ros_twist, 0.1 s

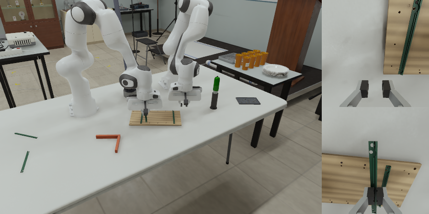R 391 -97 72, 1 0 -100, -46 -89 0, 4. L 440 152 77, 0 -1 -100, -55 -83 0, 22. Camera 1429 -676 786, -73 48 -49, 55 83 0

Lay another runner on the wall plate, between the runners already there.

right_twist: {linear: {x: -0.057, y: 0.126, z: -0.071}, angular: {x: 0.06, y: 0.01, z: -0.30}}
right_gripper: {position: 0.004}
left_twist: {linear: {x: 0.000, y: 0.000, z: 0.000}, angular: {x: 0.00, y: 0.00, z: 0.00}}
left_gripper: {position: 0.022}
